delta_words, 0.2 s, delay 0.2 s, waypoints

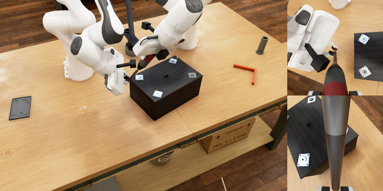R -75 763 854, 61 77 19, 3 22 -98, 14. L 22 612 826, -49 85 18, 74 29 61, 35. Camera 998, 0 71 70, 100 0 0

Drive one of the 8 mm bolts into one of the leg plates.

R left 36 up 7 near 7 tipaway 0 L right 3 up 3 near 1 tipaway 0 close 35
